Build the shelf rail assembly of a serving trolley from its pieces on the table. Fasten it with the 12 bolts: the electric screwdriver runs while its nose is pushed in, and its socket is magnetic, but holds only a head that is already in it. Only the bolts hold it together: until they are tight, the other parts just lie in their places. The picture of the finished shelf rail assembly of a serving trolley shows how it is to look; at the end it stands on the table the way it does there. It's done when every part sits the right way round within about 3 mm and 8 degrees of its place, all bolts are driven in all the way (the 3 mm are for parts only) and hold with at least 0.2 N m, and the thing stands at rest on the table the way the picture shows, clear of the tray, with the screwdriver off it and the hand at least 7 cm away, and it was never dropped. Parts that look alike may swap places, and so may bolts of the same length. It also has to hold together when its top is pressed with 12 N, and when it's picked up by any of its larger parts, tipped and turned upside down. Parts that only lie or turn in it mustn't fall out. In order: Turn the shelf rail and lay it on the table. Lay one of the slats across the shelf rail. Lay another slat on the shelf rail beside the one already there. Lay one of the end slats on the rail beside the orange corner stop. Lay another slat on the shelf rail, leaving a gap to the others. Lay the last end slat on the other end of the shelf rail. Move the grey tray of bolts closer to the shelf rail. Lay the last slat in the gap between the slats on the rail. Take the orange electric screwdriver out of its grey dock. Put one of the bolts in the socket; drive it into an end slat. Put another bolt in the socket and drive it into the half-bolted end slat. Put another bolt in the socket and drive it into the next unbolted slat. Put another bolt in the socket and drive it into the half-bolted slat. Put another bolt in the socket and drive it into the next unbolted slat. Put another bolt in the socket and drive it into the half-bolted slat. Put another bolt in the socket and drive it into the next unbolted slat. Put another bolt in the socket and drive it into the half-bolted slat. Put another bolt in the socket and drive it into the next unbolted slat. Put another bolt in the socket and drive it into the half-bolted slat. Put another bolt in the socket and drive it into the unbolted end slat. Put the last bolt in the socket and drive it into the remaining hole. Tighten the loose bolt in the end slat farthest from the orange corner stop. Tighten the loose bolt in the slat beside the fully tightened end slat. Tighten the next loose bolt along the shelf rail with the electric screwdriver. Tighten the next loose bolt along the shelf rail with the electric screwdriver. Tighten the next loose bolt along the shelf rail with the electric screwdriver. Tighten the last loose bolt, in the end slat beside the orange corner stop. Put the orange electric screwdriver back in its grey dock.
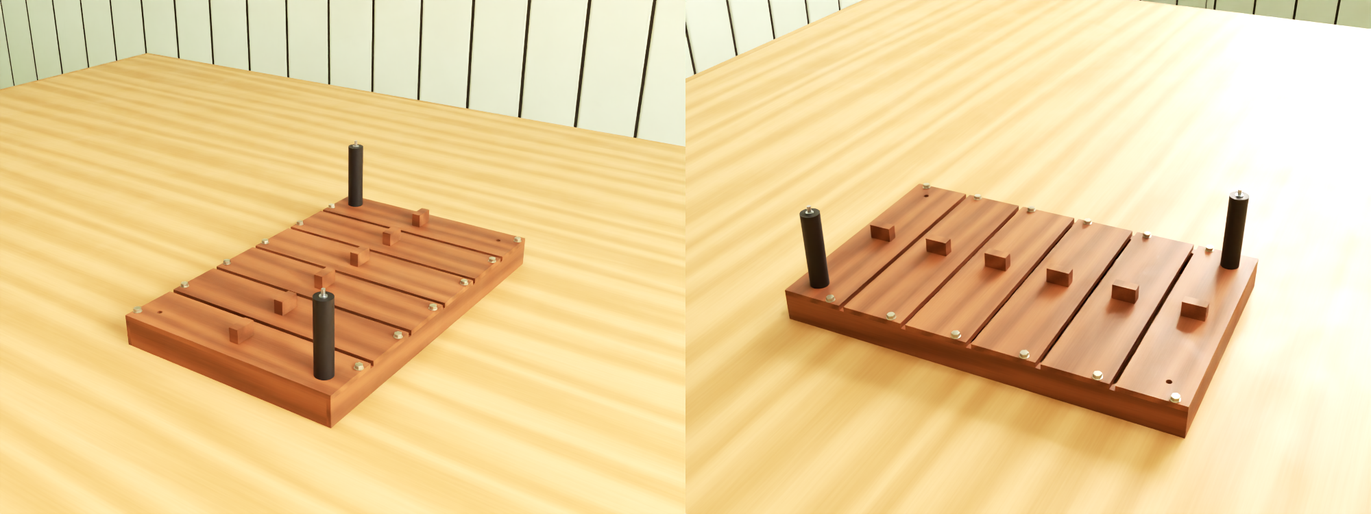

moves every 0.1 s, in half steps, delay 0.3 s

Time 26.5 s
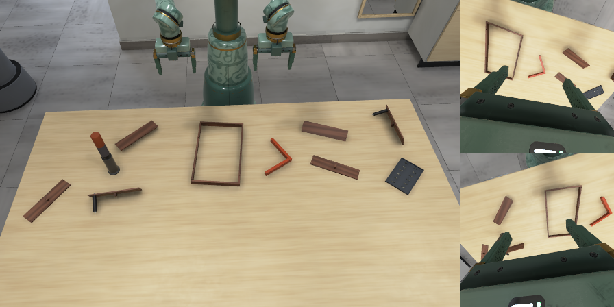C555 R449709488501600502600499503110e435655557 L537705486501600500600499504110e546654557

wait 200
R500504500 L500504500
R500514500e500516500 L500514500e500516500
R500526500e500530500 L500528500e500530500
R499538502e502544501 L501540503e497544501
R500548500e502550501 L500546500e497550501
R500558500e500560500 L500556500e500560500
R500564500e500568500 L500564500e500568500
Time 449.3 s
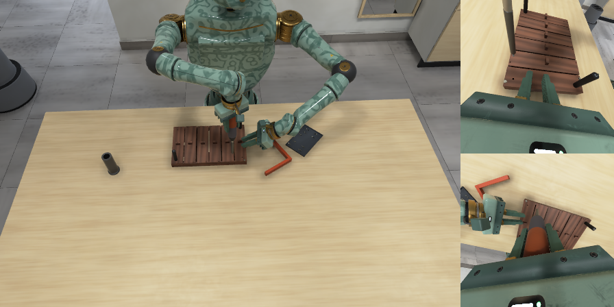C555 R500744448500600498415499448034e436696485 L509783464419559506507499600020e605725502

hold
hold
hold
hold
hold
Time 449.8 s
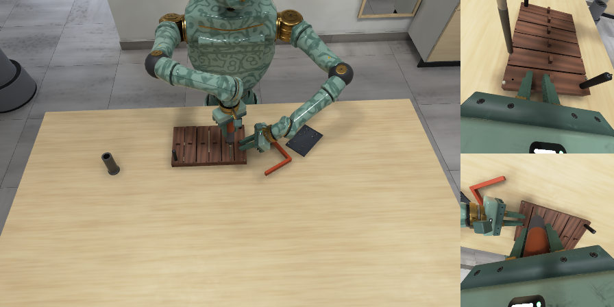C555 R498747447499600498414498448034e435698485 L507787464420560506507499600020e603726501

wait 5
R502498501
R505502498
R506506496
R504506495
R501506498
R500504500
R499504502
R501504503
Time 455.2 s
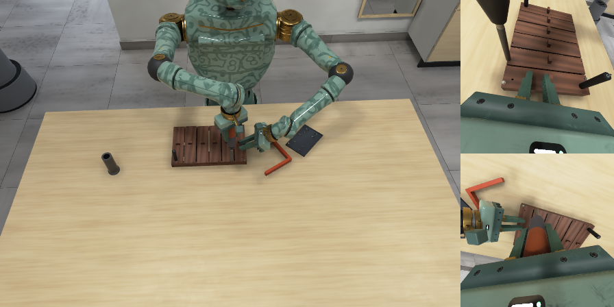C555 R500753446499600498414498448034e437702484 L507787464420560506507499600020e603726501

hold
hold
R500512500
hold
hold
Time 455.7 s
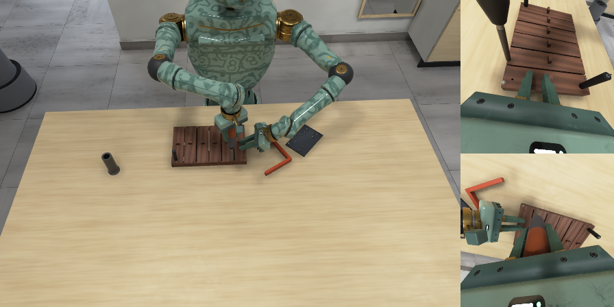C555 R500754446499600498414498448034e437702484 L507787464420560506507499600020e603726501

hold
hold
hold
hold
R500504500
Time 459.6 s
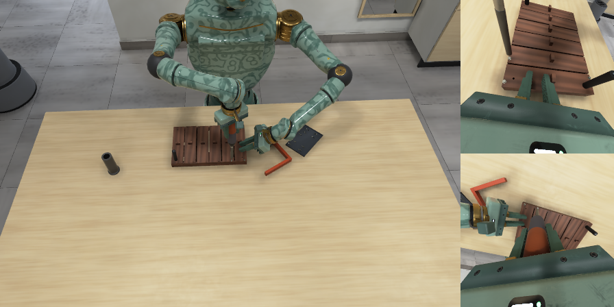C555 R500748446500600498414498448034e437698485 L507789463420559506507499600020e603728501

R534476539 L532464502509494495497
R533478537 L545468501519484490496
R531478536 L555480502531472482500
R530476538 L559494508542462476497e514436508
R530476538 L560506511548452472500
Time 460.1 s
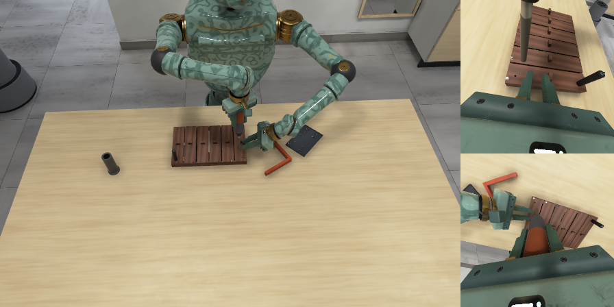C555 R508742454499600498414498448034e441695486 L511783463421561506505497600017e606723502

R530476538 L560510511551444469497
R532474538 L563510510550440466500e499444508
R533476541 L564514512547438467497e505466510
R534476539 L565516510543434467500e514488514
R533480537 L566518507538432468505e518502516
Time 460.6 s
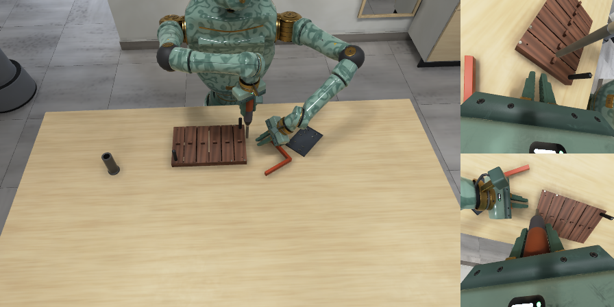C555 R516736463499600498414498448034e447692487 L526782464434575504464464586010e610708505

R531480536 L566514507534432468500e519506518
R528476537 L563508510530432469500e515502517
R527478536 L563508510525432469500e514502514
R525484529 L565512509523428470500e514504514
R520488521 L567514509519426469500e514504514
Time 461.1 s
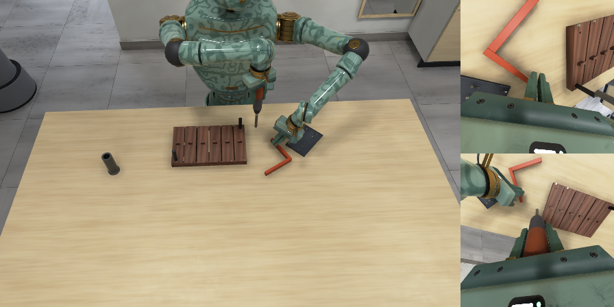C555 R525731473500600498414498448034e454688490 L542785465456590502415458532004e614705510

R513486516 L569512510515424467500e511504511
R507490514 L565510509512426470500
L558508506508432473500
L545504505504446478500
L530502505502464484500e503506503
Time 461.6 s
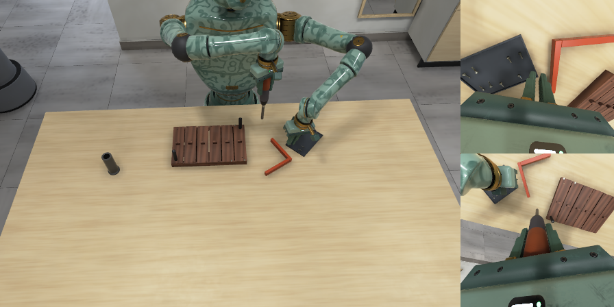C555 R531727480500600498414498448034e459686492 L559789466482598500408483464009e617706514

R497496501500502500500 L517500505502480490500
L507500503500492496500
L502500501
R500498500
hold
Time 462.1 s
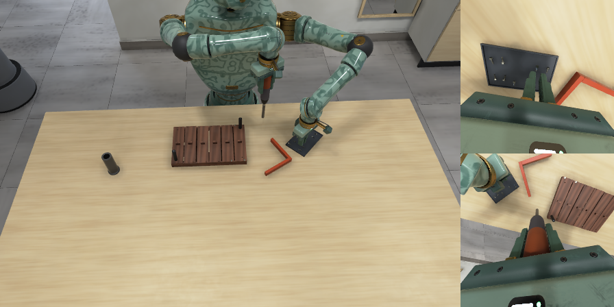C555 R531727481500600498414498449034e460685492 L571791466499600500431499428009e619706515

hold
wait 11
L499502502
L499506504
L499510504
L499514502
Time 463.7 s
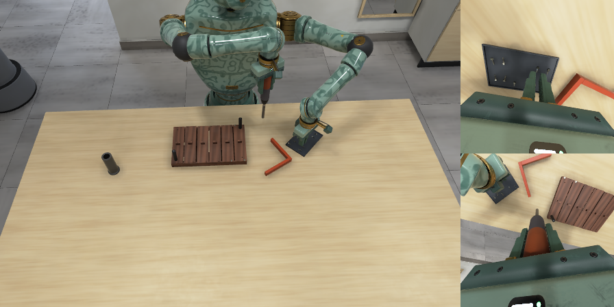C555 R531727480500600498414498449034e460686492 L571791466500600499431499428009e619706515

L499516502
L501516503
L501512503
L499506502
L500502500
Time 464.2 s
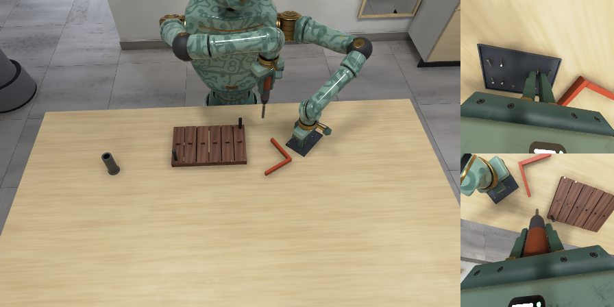C555 R531727480500600498414498449034e460686492 L571795466500600499431499428009e618708514

L500502500
hold
L499500502500500500491
hold
hold
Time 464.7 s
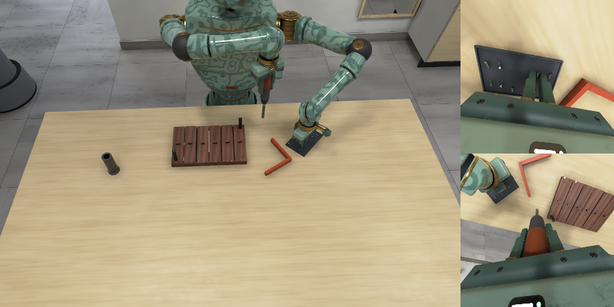C555 R531727481500600498414498449034e460686492 L571796466500600499431499428009e618709514

hold
hold
R499496502
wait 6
L499496502
L499492502
L497484501499504504500
L493476502499512508500
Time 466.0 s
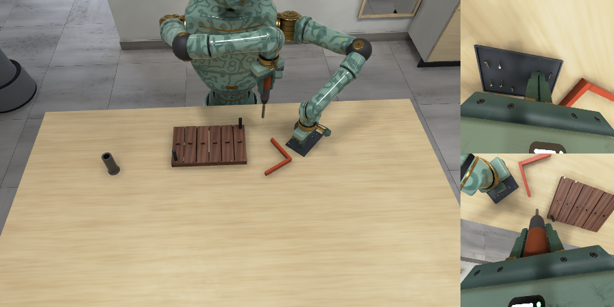C555 R531727481500600498414498449034e460686492 L571796466500600499431499428001e618709514

L486474503499524514500
L481476505498536523500
L475480509495548530500
L470484512492560538500
L465484512486564542500
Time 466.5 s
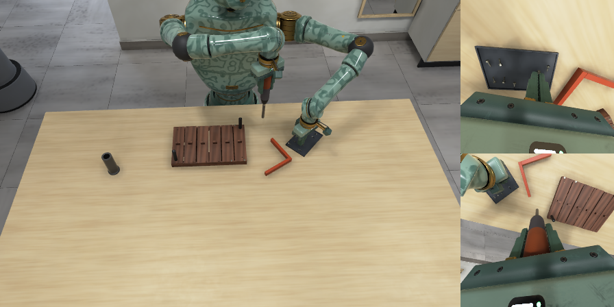C555 R531727481500600498414498449034e460686492 L569791467492600499423493437001e620708516

L464484514481564542500
L464484514474562544500
L466482515470560544500
L469482514465558544500
L469480514462556543500
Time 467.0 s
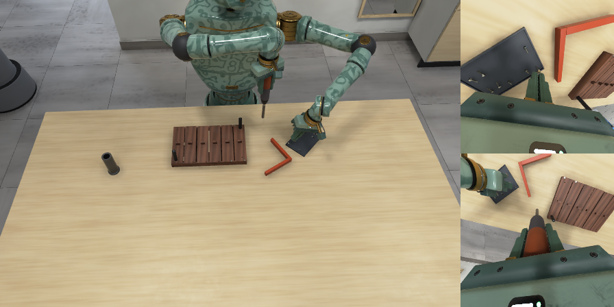C555 R531727481500600498414498449034e460686492 L560786471458591502410459488001e626712524

L469480514460550542500
L470480512458546541500
L471482512453542542500
L471482512448540544500
L470480512446536545500
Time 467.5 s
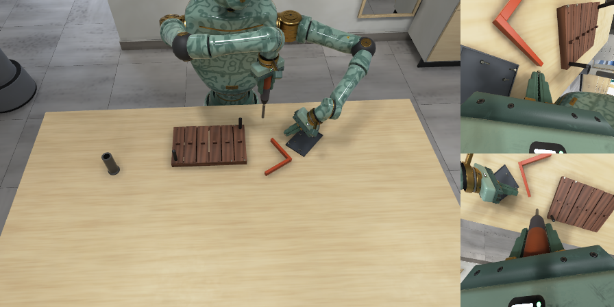C555 R531727481500600498414498449034e460686492 L552781476428569504440435547001e629720531

L470478512442532544500
L470478512439528545500e497530503
L471478512437524544500
L470480512441518541500
L465482512449512536500
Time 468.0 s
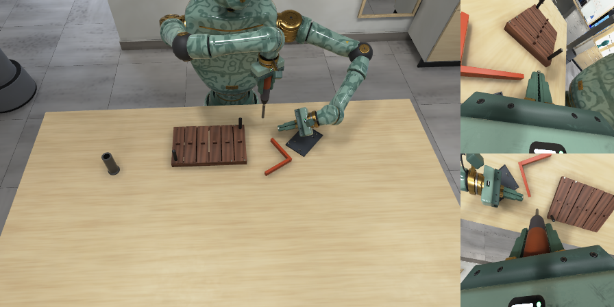C555 R531727481500600498414498449034e460686492 L546776480408538505486455588001e630728534

L463482511464508527500
L461484511476504516500
L461488506488502508500
L462492504
L467494502
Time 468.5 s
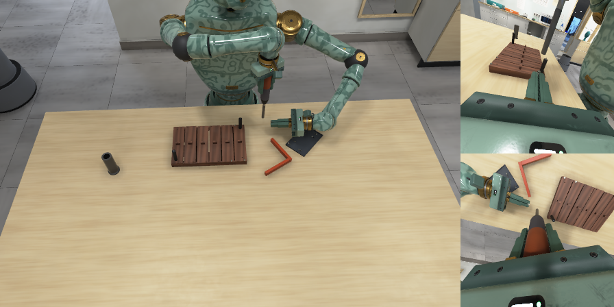C555 R531727481500600498414498449034e460686492 L538772483401510507506496600001e628736533

L476496501
L487498501
hold
L499500502498500499500
hold
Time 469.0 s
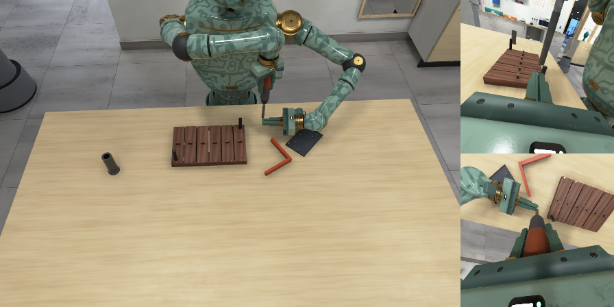C555 R531727481500600498414498449034e460686492 L530771483401508507507499600001e625739530

hold
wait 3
L499498502500500500509
L499494502
L499490502
L500486500
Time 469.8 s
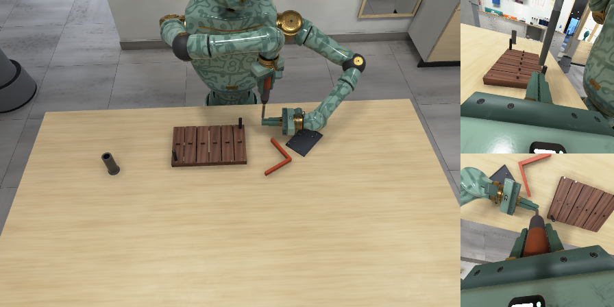C555 R531727481500600498414498449034e460686492 L529771483401508507507500600001e625739530

L499484502500500500509
L501482503
L501484503
L501486503
L500486500
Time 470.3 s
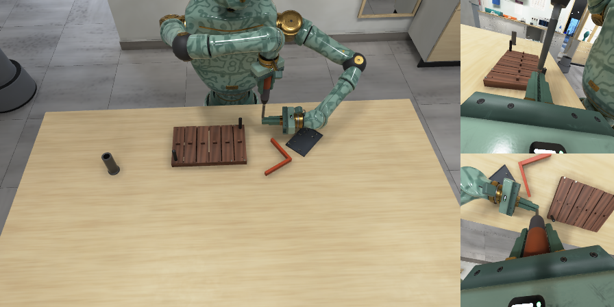C555 R531727481500600498414498449034e460686492 L529769483401508507507500600002e626738531

L500486500e501490496
L498486499
L498488499
hold
L499496502
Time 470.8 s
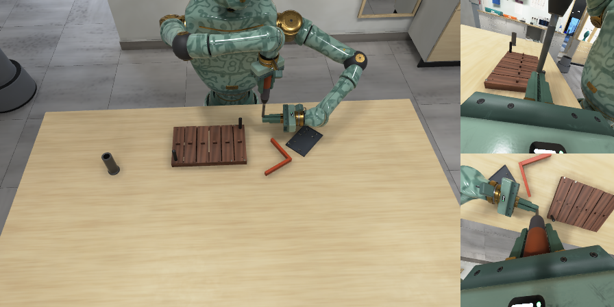C555 R531726481500600498414499449034e460685493 L530766483401509507507500600003e627736531

L499500502
L499502502
L500502500
L500502500
hold
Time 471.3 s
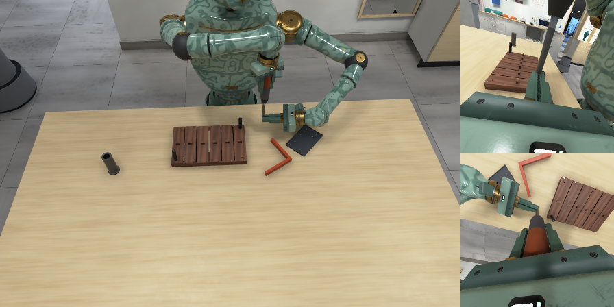C555 R531726481499600498414498449034e460685493 L530766483401509507507500600002e627736531

hold
hold
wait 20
L499498502500500500518
hold
hold
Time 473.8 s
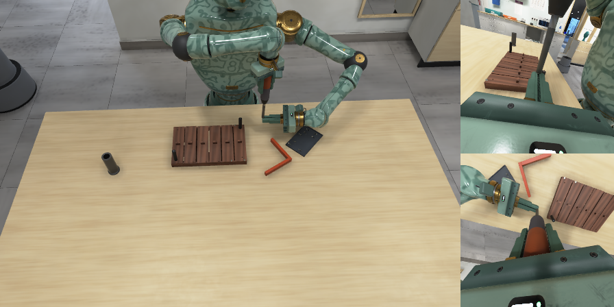C555 R531727480500600497414498449034e460685492 L530767483401509507507500600002e626736531

hold
hold
R499492502
R499486502 L497500501
R489482506 L491504501498502493500
R473482509 L478508500496506483500
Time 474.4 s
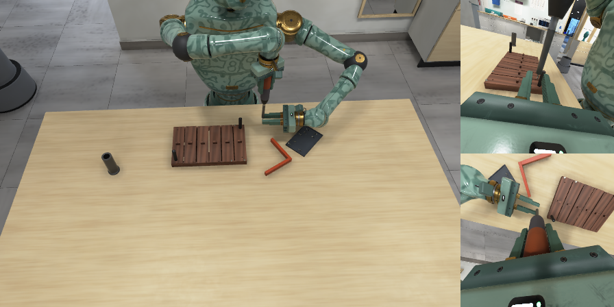C555 R531727481499600498414498449034e460686492 L530767483401509507507500600020e626736531

R452484513 L460516497495510470500
R437488518 L446526496493514458500
R420492524 L436534494490516449500
R409496529 L434538493488518444500
R409504529 L438536495490518444500e428430405
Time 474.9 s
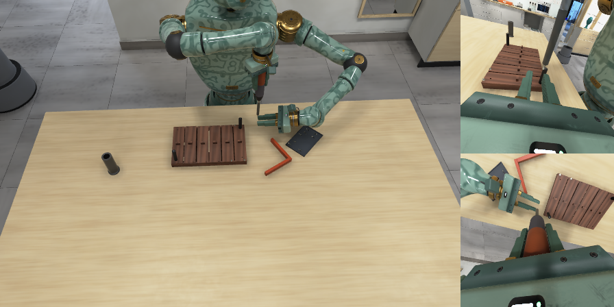C555 R524724483500600497414498449034e454684492 L524770482404524512512501599020e624735526

R415516529 L444534495490516449500
R427536527 L456534498492514460500
R437552524 L466532499494510472500
R449568521e449558488 L478530502498504484500
R459572516 L486524503
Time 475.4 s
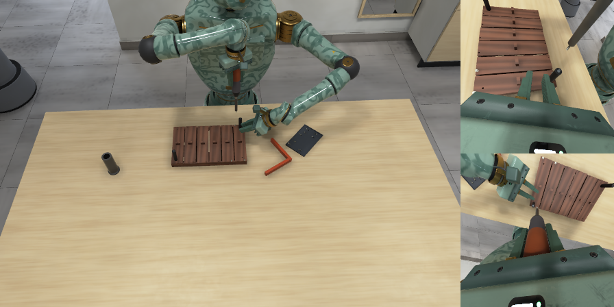C555 R502726490500600497414499449034e432686489 L508780481428566522529500596020e608721504

R472564511 L494518504
R482548508 L499510504
R491530505
R497514503
R499504502
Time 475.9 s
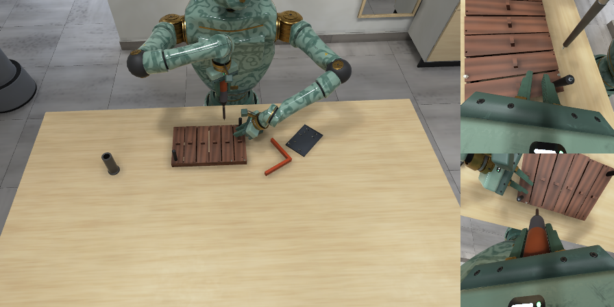C555 R491744493500600498414499449034e419699487 L504786481435573523532499595020e599718497

L499500502500502500500
hold
hold
hold
hold
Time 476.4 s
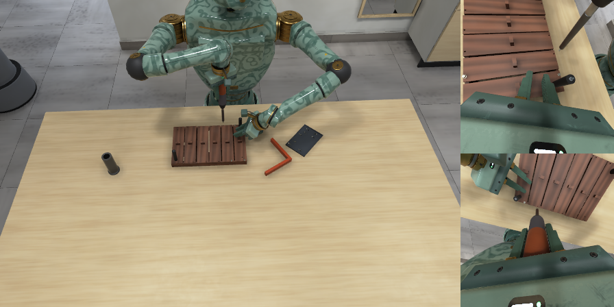C555 R490747494500600498414499449034e418702487 L503787481435573523532499595020e598719497

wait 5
R501498498
R500500494
R500504494
R502506494
R501506496
R500506500
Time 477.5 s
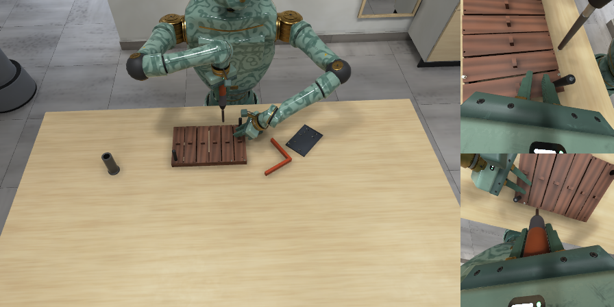C555 R490748493500600498414499449034e418702487 L503787481435573523533499595020e598719497

R499506502
R499504502
R500504500
R500504500
hold
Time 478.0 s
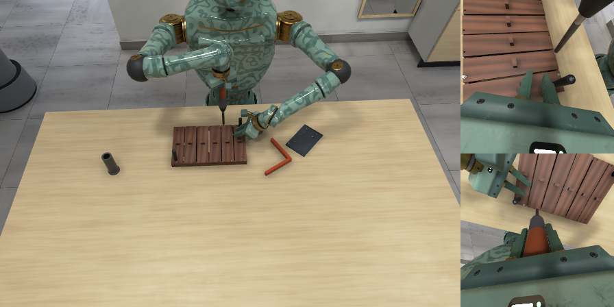C555 R491750492500600498414499449034e418704486 L503787481435573523533499595020e598719497

hold
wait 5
R500498500
R500500500
R500502500
R499502502
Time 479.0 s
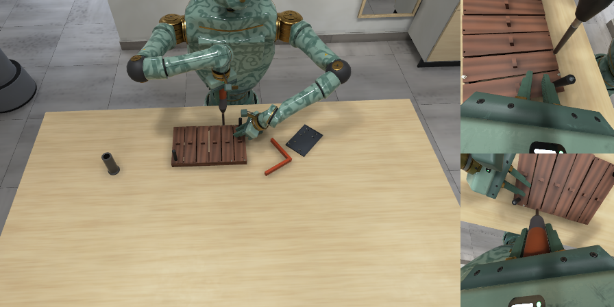C555 R491751492500600498414499449034e418704486 L503787481435573523533499595020e598719497

R500502500
hold
L500498500
R502502501
R503500503
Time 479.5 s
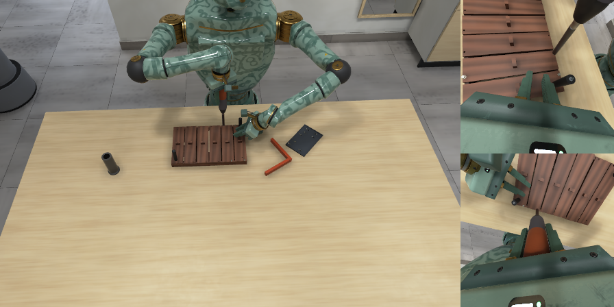C555 R491752492500600498414499449034e417705486 L503787481435573523533499595020e598719497

R502500505
R498500506
R494500504
R493500502
R494500500
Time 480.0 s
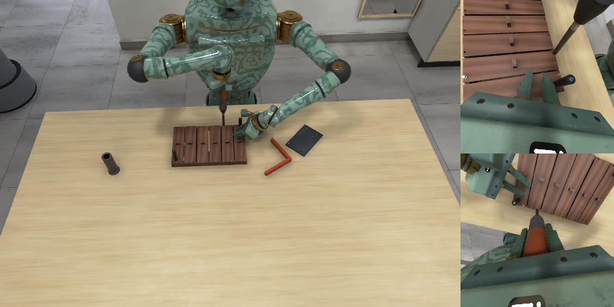C555 R491752492499600498414498449034e418705486 L503787481435573523533499595020e598719497

R497498497
R500498494
R506498496
R509498499
R506498502
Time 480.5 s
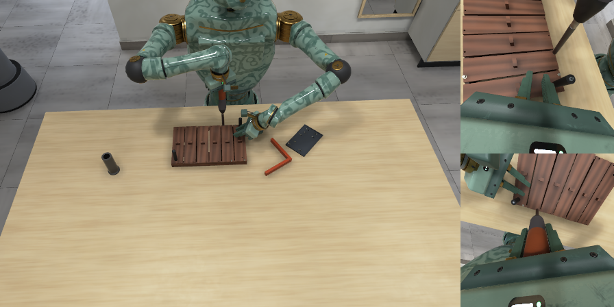C555 R490752492501600498414499449034e416705487 L503787481435573523533499595020e598719497

R500498504
R497502503
R497506501
R500510500
R500512500
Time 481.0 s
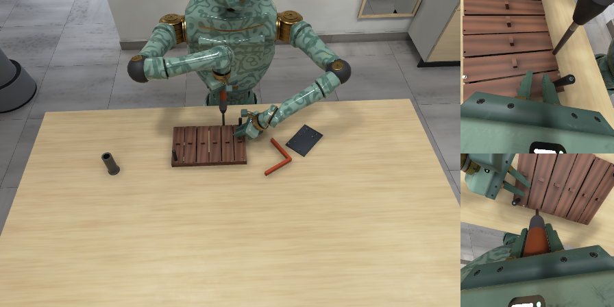C555 R491752492499600498414498449034e418705486 L503787481435573523533499595020e598719497

R498512499
hold
R500510500
hold
hold
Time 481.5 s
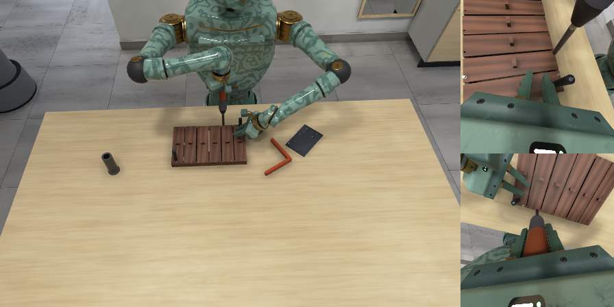C555 R490753492500600498414499449034e417705486 L503787481435573523533499595020e598719497

R498508499
hold
R500508500
hold
R500508500
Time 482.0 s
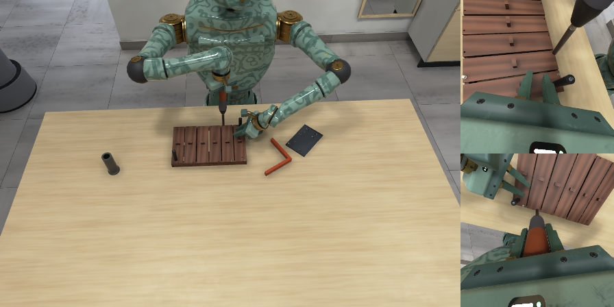C555 R490753492500600498414499449034e417706486 L503787481435573523533499595020e598719497

hold
hold
R497508501
hold
R500508500
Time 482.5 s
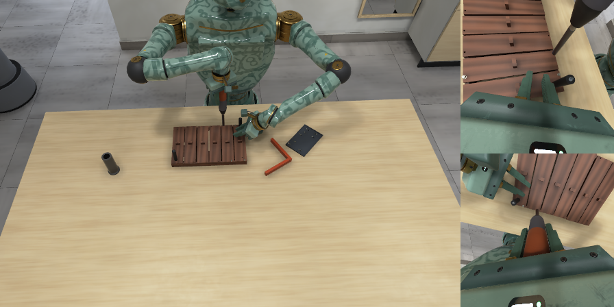C555 R490754492500600498414499449034e417706486 L503787481435573523533499595020e598719497

hold
R500508500
R500510500
hold
hold
